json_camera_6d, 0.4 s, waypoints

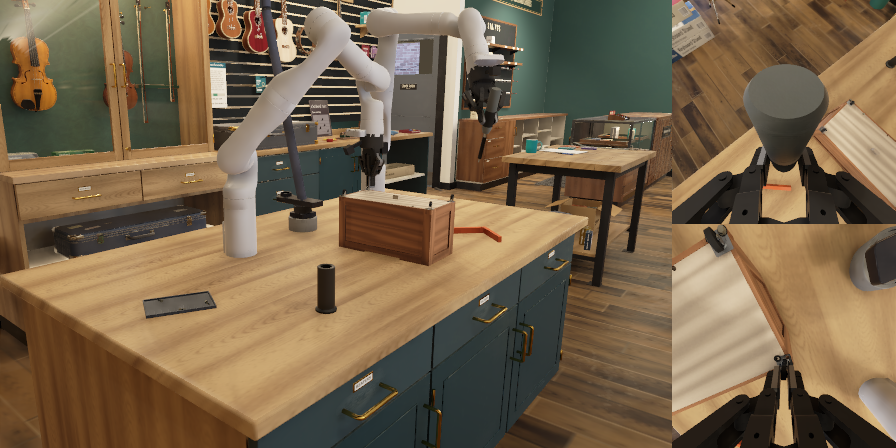R 111 -144 1700, -1 97 24, -46 -22 86, 8. L 444 -316 1545, 9 96 -25, -98 4 -19, 30. Camera 464, 1 -97 -24
{"right": {"position": [0.111, -0.144, 1.700], "rotation": [-0.890, 0.104, -0.445, -0.457, -0.216, 0.863], "gripper": 0.008}, "left": {"position": [0.444, -0.316, 1.545], "rotation": [0.168, -0.260, -0.951, -0.982, 0.044, -0.185], "gripper": 0.030}}

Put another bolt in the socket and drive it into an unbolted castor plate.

{"right": {"position": [0.108, -0.177, 1.690], "rotation": [-0.877, 0.109, -0.467, -0.480, -0.211, 0.852], "gripper": 0.000}, "left": {"position": [0.444, -0.317, 1.545], "rotation": [0.168, -0.262, -0.951, -0.982, 0.045, -0.185], "gripper": 0.000}}
